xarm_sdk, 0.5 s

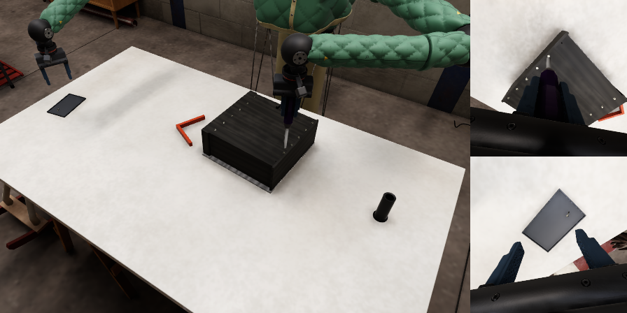R 833 -695 909, 4 2 -100, 91 -42 3, 77. L 700 299 1065, 0 0 -100, 43 -90 0, 27. Base. Camera 1524 628 1758, -59 -38 -71, -54 84 0
right.set_servo_cartesian([832.6, -694.8, 908.7, 178.4, -2.0, 65.4])
right.set_gripper_position(593)
left.set_servo_cartesian([700.2, 299.2, 1064.8, -179.9, -0.1, 25.6])
left.set_gripper_position(211)
base.move(0.0, 0.0, 0.0)

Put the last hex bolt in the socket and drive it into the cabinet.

right.set_servo_cartesian([845.7, -699.1, 906.6, 179.1, -4.5, 32.4])
right.set_gripper_position(462)
left.set_servo_cartesian([700.2, 299.2, 1065.6, -180.0, 0.0, 25.6])
left.set_gripper_position(135)
